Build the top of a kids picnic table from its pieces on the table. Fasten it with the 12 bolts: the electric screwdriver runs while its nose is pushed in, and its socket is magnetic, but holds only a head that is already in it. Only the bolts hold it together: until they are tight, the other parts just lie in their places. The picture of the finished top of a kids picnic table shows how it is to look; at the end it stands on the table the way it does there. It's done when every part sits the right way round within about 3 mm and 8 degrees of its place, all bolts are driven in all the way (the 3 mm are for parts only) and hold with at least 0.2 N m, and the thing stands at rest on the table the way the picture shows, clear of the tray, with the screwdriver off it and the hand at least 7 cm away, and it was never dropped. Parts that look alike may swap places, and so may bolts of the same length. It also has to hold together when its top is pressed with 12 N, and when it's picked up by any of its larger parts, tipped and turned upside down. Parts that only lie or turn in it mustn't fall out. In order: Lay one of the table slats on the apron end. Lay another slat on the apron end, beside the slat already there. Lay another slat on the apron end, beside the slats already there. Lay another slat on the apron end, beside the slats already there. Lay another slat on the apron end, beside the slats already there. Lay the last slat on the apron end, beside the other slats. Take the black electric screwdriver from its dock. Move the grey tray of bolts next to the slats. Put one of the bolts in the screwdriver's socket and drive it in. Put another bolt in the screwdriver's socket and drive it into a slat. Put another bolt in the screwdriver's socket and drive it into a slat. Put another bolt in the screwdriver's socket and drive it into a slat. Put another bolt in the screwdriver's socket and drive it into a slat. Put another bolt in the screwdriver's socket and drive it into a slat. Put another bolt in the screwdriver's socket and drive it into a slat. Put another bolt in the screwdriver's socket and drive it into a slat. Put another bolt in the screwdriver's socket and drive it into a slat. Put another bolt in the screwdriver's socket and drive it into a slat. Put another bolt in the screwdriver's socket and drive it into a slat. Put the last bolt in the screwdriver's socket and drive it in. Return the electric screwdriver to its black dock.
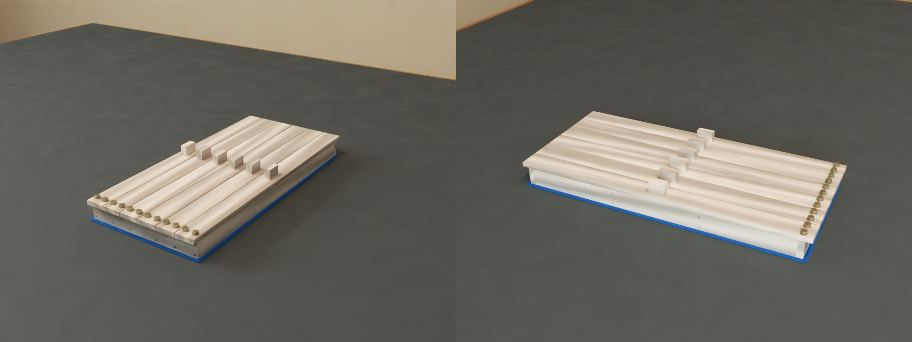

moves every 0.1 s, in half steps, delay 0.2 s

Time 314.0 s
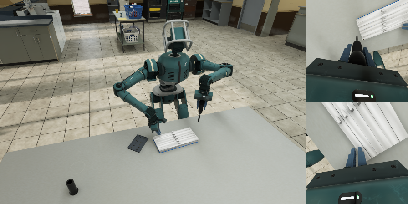C535 R501740484527596503485507401008e436669532 L578688498505600496402506521035e630640552

R402510470496532527500
R409508474498528526500 L500498500
R420506474496526521500
R441502480496518516500
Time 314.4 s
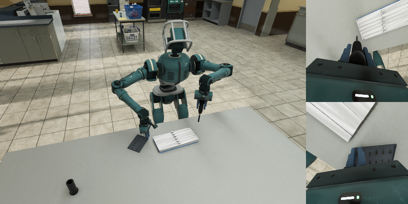C535 R479741479507600498462501408008e432666535 L578687498505600496402506521035e630640552

R461502488497512511500
R481500493
R494500497
hold
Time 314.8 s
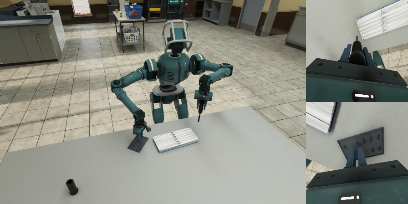C535 R467741476497600496451495413008e431665536 L578688498505600496402506521035e630640552

hold
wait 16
R500502500
R500508500
R500516500
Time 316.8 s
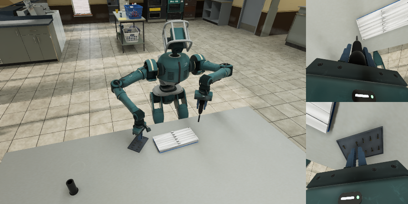C535 R467741476496600496451495413008e431665536 L578688498505600496402506521035e630641552

R499526499500502500500
R499530499
R499528499
R500522500
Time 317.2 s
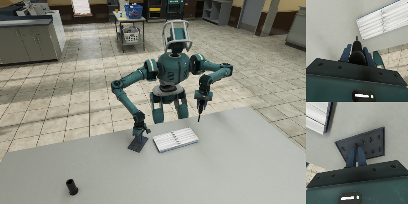C535 R467745476496600496450495413008e431667536 L578688498505600496402506521035e630641552

R500514500
R500508500
hold
hold
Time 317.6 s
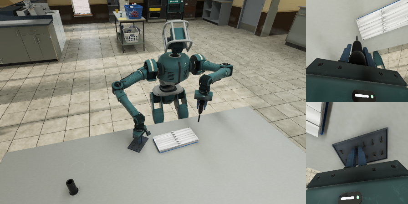C535 R467749476497600496450495413008e432668535 L578688498505600496402506521035e630640552

R500504500500500500492
hold
hold
hold
hold
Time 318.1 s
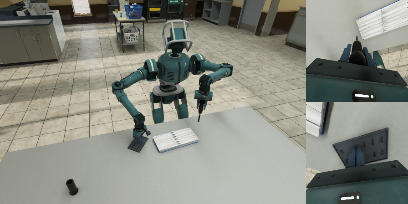C535 R467749476497600496450495413001e432668535 L578688498505600496402506521035e630641552

hold
hold
hold
hold
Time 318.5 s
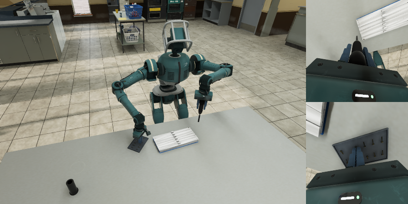C535 R467749476497600496450495413001e432668535 L578688498505600496402506521035e630641552

R497504500
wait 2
R497500500
R497494500
R499484499
R506474500500498497500
R518470504501496493500
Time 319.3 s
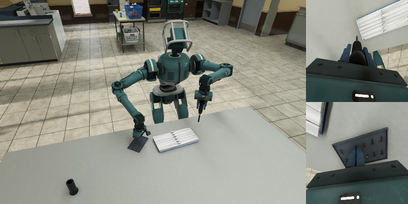C535 R467749476497600496450495413002e432668535 L578688498505600496402506521035e630641552

R537470508504492484500
R561476511506484473500e504494496
R582482515508480463500
R599484517507476455500
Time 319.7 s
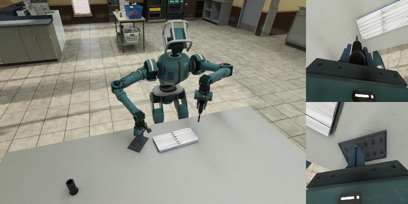C535 R471743476502600497453498412002e431667536 L578688498505600496402506521035e630640552

R607484518506474450500
R611482517504474449500
R609480518501476449500
R609480518500478448500
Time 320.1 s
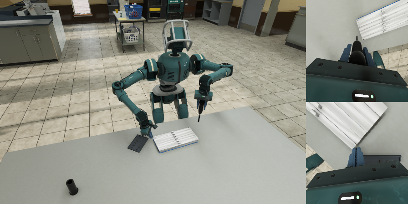C535 R491742479532595505471515406002e433668534 L578688498505600496402506521035e630640552

R608480520499480446500
R607480518496480446500e527538487
R605478517493482446500
R605476517493484446500
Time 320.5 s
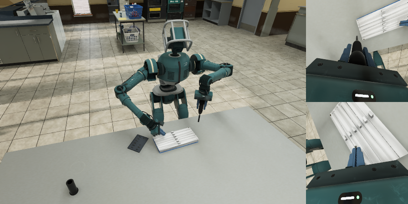C535 R516740482563576514494522403002e438675532 L578688498505600496402506521035e630640552

R604476518493486446500 L496498499
R602478517491488445500 L490500499
R598480516490492449500 L482502499
R590482516492494456500 L474502498
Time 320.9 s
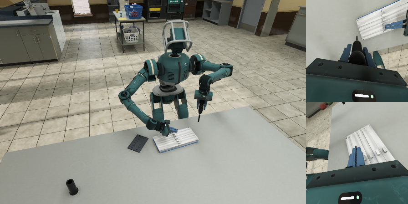C535 R541736485586547520514516402002e446686529 L578688498505600496402506521035e630641552

R578484516493496466500 L469502498
R563490515495498479500 L469502498
R546496513498500490500 L472502498
R529498508 L482502499
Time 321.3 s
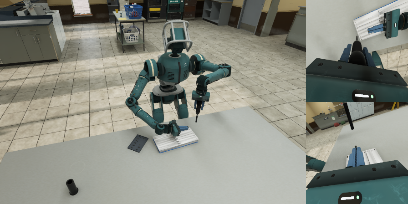C535 R562732488595519523523504403002e458699529 L573688497505600496402506521035e626641551

R517500505 L490500499
hold
L497498500
hold
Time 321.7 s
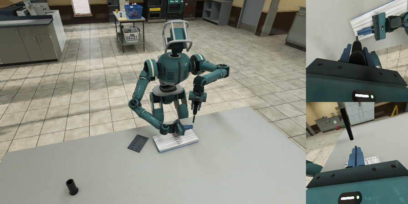C535 R570731490596515523523502403002e463701529 L569689497505600496402506521035e623641549

R500500500499500499500
hold
hold
hold
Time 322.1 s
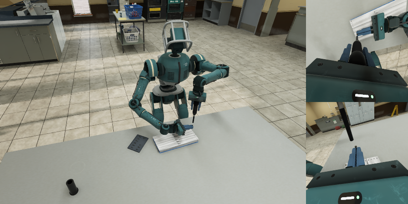C535 R570731490596515523523502403002e463701529 L568689497505600496402506521035e622641549

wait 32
L500502497
L498508496
L498516493
L498518493
R500498500 L498516496
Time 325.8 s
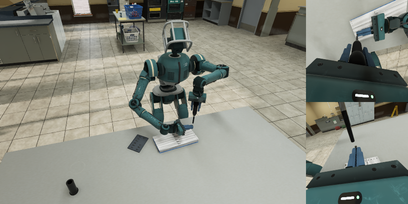C535 R570731490596515523523501403002e463702529 L568690496505600496402506521035e622642549

L499514499e503500500
L499512501
R501498501500500500500 L500514503
L500518503
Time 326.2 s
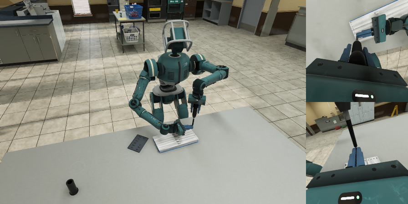C535 R570731490596515523523502403002e463701529 L568694495505600496402506521035e622643549

L500516500
R500492500 L499514501
L499512501
L501506501
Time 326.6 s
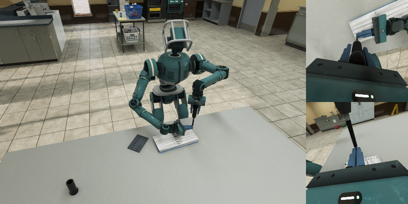C535 R570732490596516523523502403002e463701529 L568696495505600496402506521035e622643548

L501500501
L500496500
L500494500
hold
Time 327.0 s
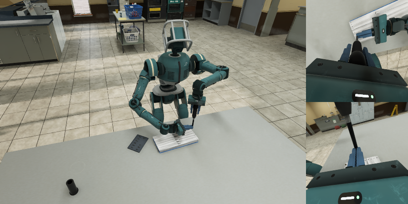C535 R570731490596516523523502403001e463701529 L568695495505600496402506520035e622643548

hold
L500500500
R500500500
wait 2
L500500500
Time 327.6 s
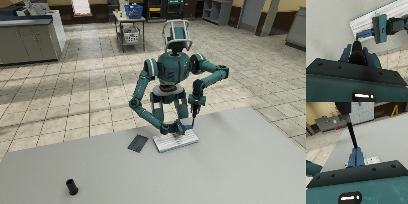C535 R570731490596515523523502403001e463701529 L568695495505600496402506521035e622643548

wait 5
R500500500500500500514
R500500500500500500508
hold
hold
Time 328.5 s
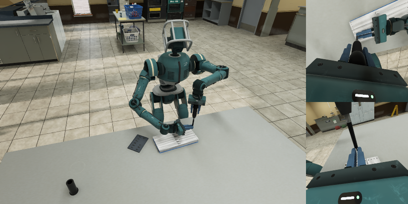C535 R570731490596515523523502403010e463701529 L568695495505600496402506521035e622643548

R499500501500500500497
L500496500
R500500500 L500494500
R500500500500500500506 L500488500
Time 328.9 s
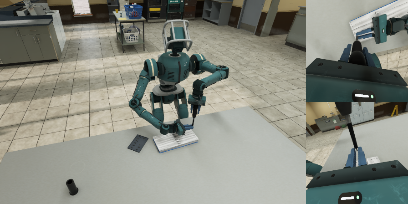C535 R570731490596515523523502403003e463701529 L568695495505600496402506521035e622643548

R497500500 L499484501
R491502497 L499482504
R483500495 L499492513
R469500490 L499506527
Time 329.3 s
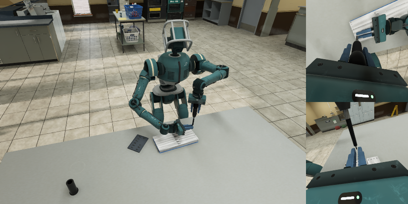C535 R569731490596515523523502403008e463701529 L568693495505600496402506521035e622642549

R457502490499500504500 L498524540
R452506493495500514500 L496540548
R452510501491500527492 L496548545
R454514511488500541500 L497548535
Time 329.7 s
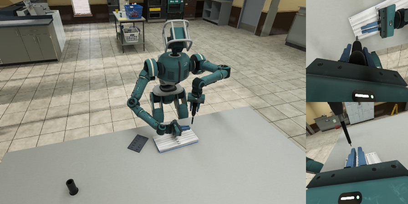C535 R562731488596518523523502403008e460700530 L568696502505600495402506521035e625643550

R455518518486500553500 L498540523
R457520522482500560500 L499528510
R457522522482500560500e477420478 L500516503
R459526519485500557500 L500506500
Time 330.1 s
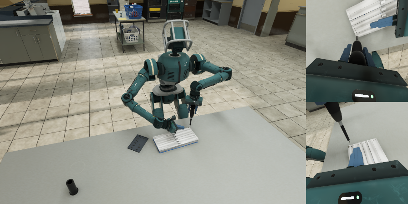C535 R551734490585549519523500403000e450689529 L567705508505600496402506521035e630647551

R466530515487500546500
R476530511492500531500
R486530506496500518500
R494524503 L500498500
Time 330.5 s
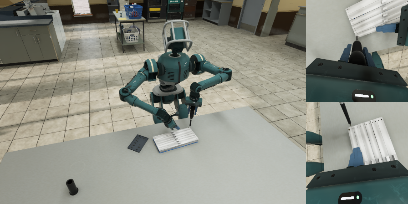C535 R542738494561578512523497403000e447675525 L567707508505600496402506521035e630648551

R499514501
R500506500
hold
hold
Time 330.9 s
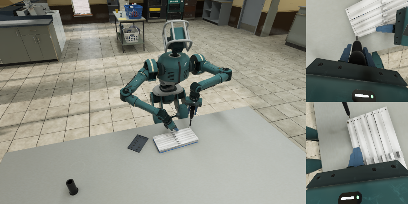C535 R541742494557581511523497403000e448675524 L567707508505600496402506521035e630648551

hold
hold
hold
hold
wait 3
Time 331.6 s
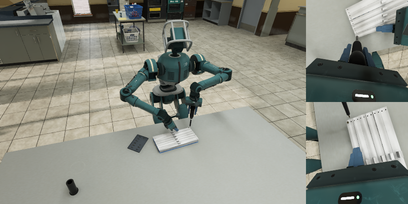C535 R541742494557581511523497403000e448675524 L567707508505600496402506521035e630648551

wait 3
L500502500
L500508500
L500514500
L500518500
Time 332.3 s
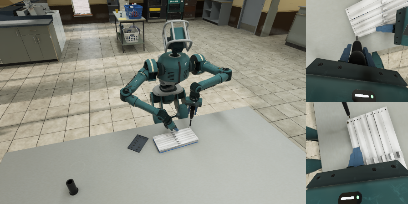C535 R541742494557581511523497403000e448675524 L567707508505600496402506521035e630648551

L500516500
L499514501
L499510501
L499506501
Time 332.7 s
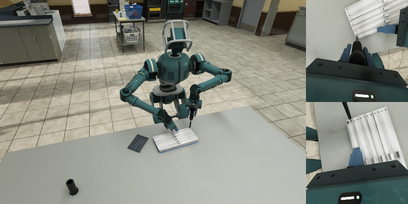C535 R541742494557581511523497403000e448675524 L567711508505600496402506521035e630650551

L500502500
hold
hold
hold
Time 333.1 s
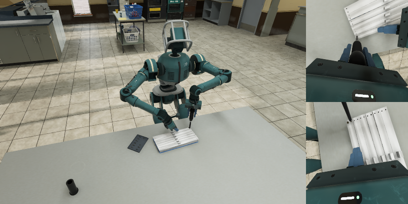C535 R541742494557581511523497403000e448675524 L567713508505600496402506521035e630651550

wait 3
L500500500
L500504500
L500506500
L500508500
L501512501
L501516501
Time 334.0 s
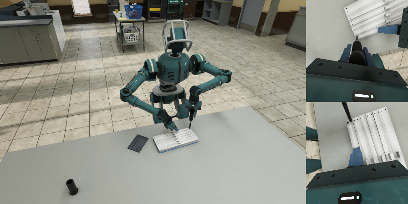C535 R541742494557581511523497403000e448675524 L567714508505600496402506521035e630652550

L501516501
L501514501
R500502500
R499504501 L501514501
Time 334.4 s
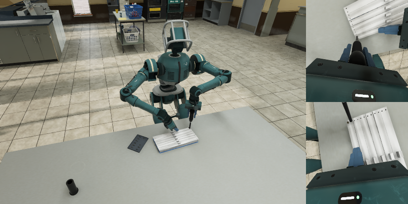C535 R541742494557581511523497403000e448675524 L567715508505600495402506521035e630652550

R499510501
R497514503
R497514503
R499512501
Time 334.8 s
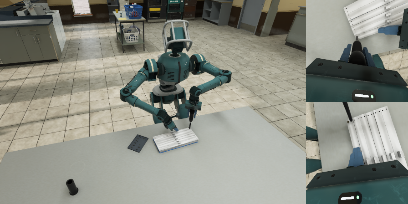C535 R541743494557581511523497403000e448676524 L567715508505600495402506521035e630652550

R499508499
R497510500
hold
L500514500
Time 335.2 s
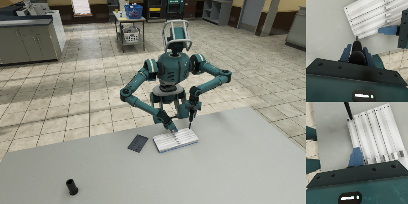C535 R540745495557581511523497403000e448676525 L567715508505600495402506521035e630653550

hold
hold
hold
L501512501
